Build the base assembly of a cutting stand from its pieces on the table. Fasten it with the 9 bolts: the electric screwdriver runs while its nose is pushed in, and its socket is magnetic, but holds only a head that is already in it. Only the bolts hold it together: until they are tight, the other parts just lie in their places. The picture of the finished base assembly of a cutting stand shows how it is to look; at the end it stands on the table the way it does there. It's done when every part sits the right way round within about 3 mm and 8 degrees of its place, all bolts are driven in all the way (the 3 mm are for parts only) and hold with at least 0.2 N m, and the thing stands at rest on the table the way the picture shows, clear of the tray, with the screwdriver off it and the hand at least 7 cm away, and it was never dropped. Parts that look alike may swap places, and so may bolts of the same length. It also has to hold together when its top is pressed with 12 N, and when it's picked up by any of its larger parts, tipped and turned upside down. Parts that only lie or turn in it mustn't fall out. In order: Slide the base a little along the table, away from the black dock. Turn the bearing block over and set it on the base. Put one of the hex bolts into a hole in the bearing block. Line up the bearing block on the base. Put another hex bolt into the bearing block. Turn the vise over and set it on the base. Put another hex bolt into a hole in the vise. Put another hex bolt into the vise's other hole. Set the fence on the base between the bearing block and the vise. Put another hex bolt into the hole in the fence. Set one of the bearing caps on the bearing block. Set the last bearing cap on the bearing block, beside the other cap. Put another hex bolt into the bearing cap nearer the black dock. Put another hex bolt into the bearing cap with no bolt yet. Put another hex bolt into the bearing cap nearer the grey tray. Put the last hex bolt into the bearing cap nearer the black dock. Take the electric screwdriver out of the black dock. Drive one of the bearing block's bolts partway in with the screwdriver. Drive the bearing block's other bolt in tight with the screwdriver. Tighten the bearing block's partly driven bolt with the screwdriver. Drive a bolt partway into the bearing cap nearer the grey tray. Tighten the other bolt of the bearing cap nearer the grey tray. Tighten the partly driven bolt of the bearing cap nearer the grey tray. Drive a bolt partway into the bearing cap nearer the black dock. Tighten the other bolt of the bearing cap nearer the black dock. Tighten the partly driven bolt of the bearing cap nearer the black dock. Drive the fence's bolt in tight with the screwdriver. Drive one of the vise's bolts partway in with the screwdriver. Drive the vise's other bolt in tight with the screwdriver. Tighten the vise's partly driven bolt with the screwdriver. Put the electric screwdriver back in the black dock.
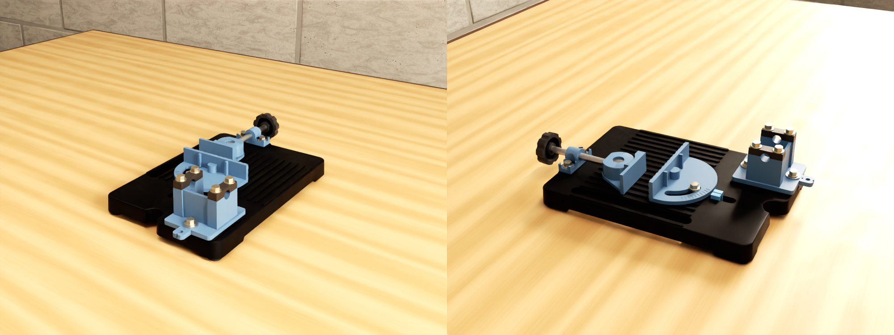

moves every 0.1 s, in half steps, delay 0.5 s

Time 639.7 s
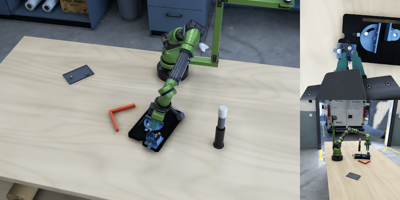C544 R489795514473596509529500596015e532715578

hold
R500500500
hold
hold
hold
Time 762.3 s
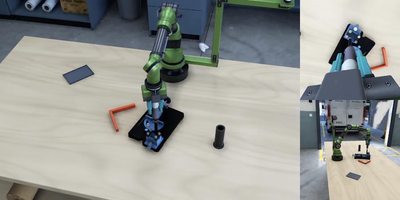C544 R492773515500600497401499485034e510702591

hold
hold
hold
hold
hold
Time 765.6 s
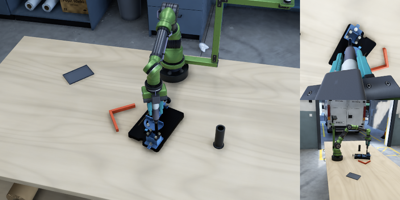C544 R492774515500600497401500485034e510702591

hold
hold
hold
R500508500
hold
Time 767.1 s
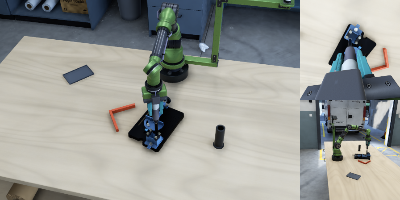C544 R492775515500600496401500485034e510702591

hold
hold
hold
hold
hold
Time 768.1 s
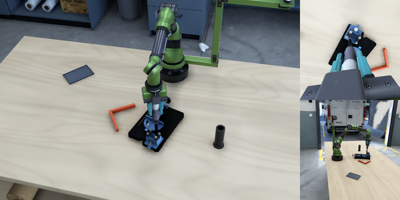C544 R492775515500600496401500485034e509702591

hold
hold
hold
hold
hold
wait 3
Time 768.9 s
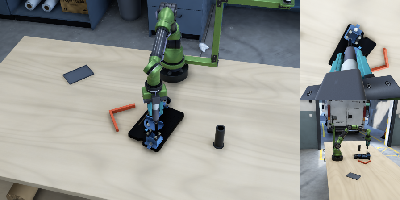C544 R492775515500600496401500485034e509702591

hold
hold
hold
hold
hold
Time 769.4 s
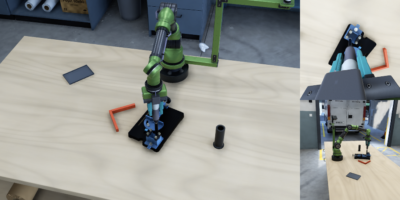C544 R492775515500600496401500485034e509702591

hold
hold
hold
hold
hold
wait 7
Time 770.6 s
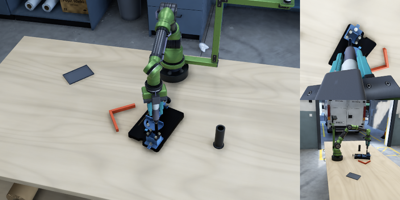C544 R492775515500600496401500485034e509702591

hold
hold
hold
hold
hold
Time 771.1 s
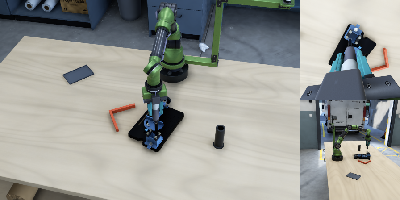C544 R492775515500600496401500485034e509702591

hold
hold
hold
hold
hold
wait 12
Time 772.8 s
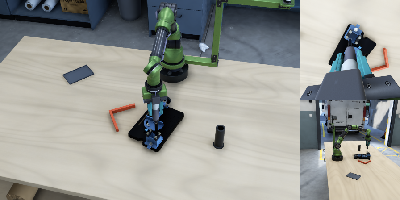C544 R492775515500600496401500485034e509702591

hold
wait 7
R500504500
R500492500
R500478500
R500466500
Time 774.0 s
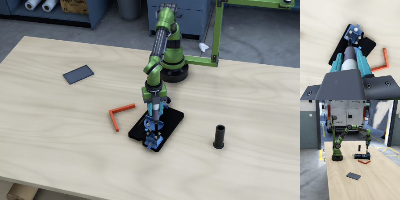C544 R492775515500600496401500485034e509702591

R500460500
R500456500
R497452497
R491454484500502500500
R482464473
R476482462500502500500
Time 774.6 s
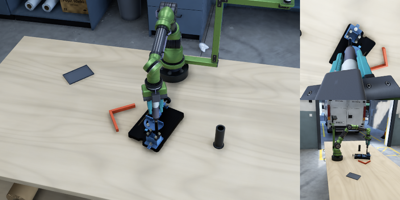C544 R492770515501600497401500485034e509701592

R474498457498504501500
R478506461
R485504474
R492500486
hold
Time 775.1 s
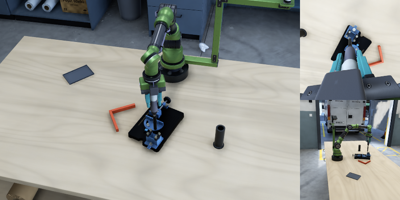C544 R489759511501600497401500486034e507705587

hold
hold
hold
hold
hold
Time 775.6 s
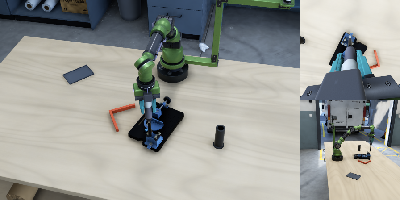C544 R485760503500600496401500488034e505711580

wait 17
R501502502500502500500
R501514502
R501522502
R501526502502500499500
R500524500
R500526500
R500524500
R498520501
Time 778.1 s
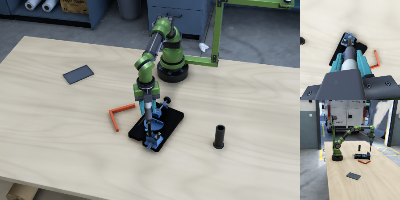C544 R485762504500600496401500488034e505710581

R498516501
hold
hold
hold
R500498500
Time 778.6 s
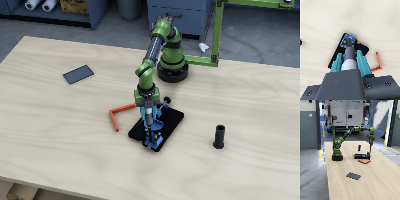C544 R485770504500600497401500488034e505711581

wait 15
R500500500
R500504500
R500506500
R500504500
R500502500
R503500501
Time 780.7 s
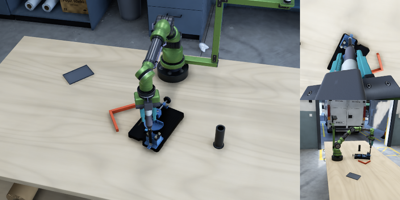C544 R485771504500600497401500488034e505711581

hold
hold
hold
hold
hold
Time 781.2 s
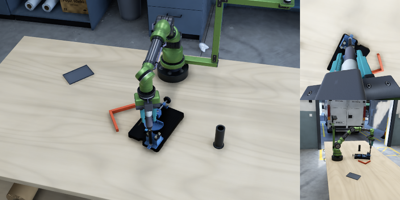C544 R485773504500600497401500488034e505711581

hold
hold
hold
hold
hold
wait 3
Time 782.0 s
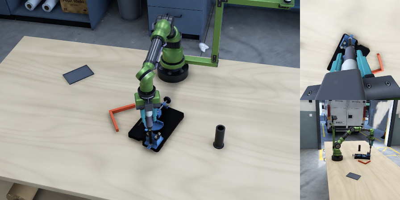C544 R485773504500600497401500488034e505710581

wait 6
R500502500
R500504500
R500506500
R501508502
hold
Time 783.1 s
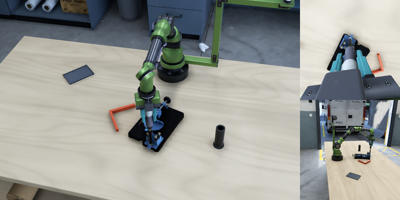C544 R485773504500600497401500488034e505710581

R500506500
R500508500
hold
hold
hold
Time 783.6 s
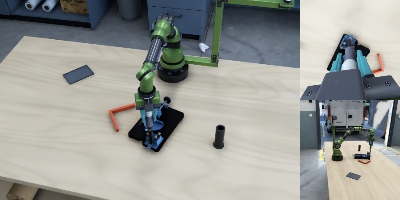C544 R485773504500600496401500488034e505710581

R500504500
hold
R500506500
R502508499
hold
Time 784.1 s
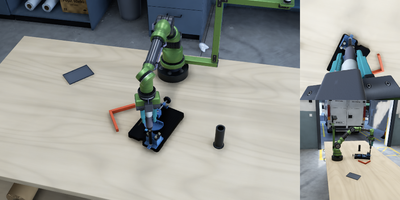C544 R485774504500600497401500488034e505710581

R501506502
hold
R498508501
hold
R500506500
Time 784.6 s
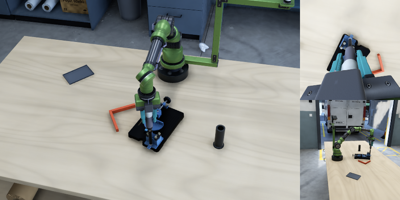C544 R485774504500600497401500488034e505711580

hold
hold
hold
hold
hold
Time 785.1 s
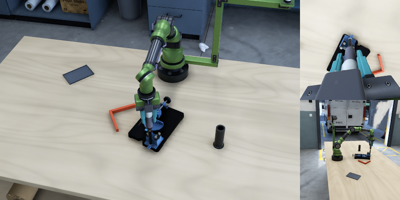C544 R485774504500600497401500488034e505711581

hold
hold
hold
hold
hold
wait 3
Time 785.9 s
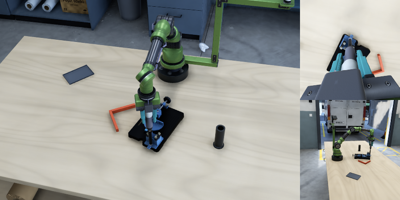C544 R485774504500600497401500488034e505711581

hold
hold
hold
hold
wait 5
R500506500
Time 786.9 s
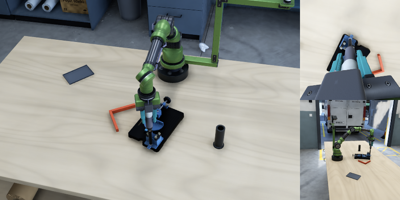C544 R485774504500600497401500488034e505711581

R500508500
R500510500
hold
hold
R500510500
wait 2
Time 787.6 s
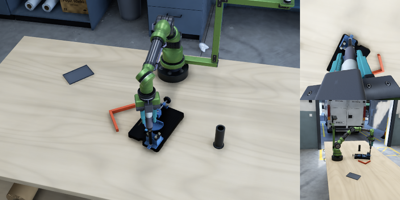C544 R485775504500600497401500488034e505711580

R500510500
hold
hold
R501510502
hold
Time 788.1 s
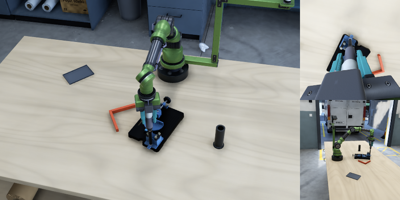C544 R485775504500600497401500488034e505711580

R500510500
hold
R500510500
hold
R500510500
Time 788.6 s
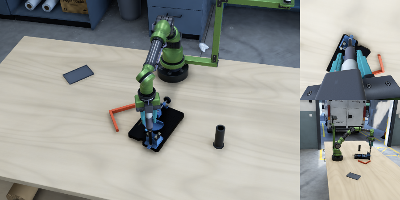C544 R485775504500600496401500488034e505711580

R500510500
hold
hold
hold
hold
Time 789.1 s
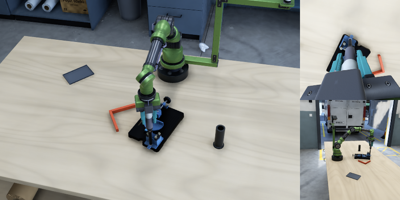C544 R485776504500600497401500488034e505711580

R500510500
hold
hold
hold
hold
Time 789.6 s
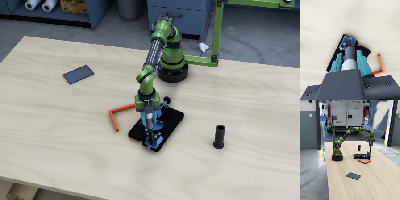C544 R485776504500600497401500488034e505711580

hold
hold
R500510500
hold
hold
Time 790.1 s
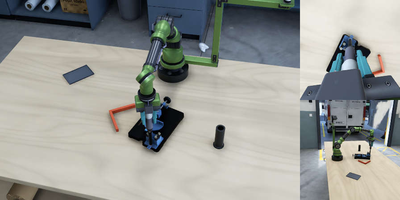C544 R485776504500600497401500488034e505711580

hold
R500510500
hold
hold
hold
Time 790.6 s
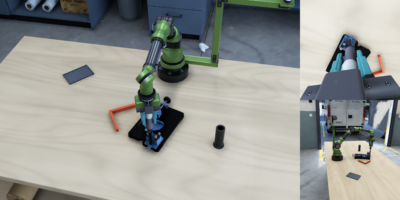C544 R485776504500600497401500488034e505711580

hold
hold
hold
Re486500503
hold
R500510500
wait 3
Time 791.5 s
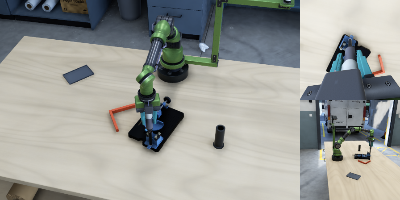C544 R485776504500600497401500488034e505711580

hold
hold
hold
hold
hold
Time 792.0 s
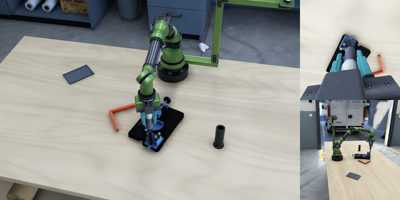C544 R485776504500600497401500488034e503711581

hold
hold
hold
hold
hold
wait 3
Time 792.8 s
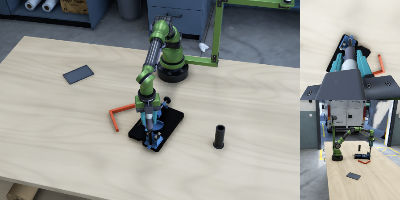C544 R485776504500600497401500488034e503711581

hold
hold
hold
hold
hold
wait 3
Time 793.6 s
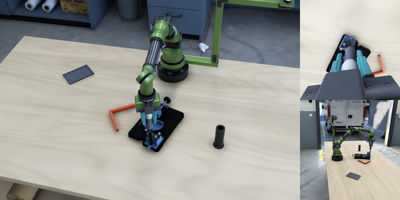C544 R485776504500600497401500488034e503711581

hold
hold
hold
hold
hold
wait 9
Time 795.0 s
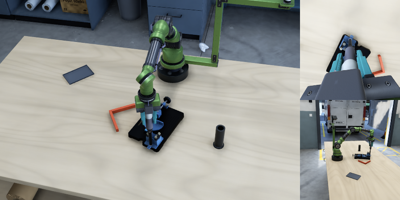C544 R485776504500600497401500488034e503711581

hold
hold
hold
hold
hold
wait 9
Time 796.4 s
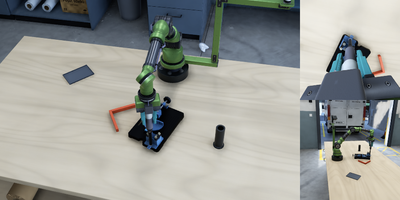C544 R485776504500600497401500488034e503711581

hold
hold
hold
hold
hold
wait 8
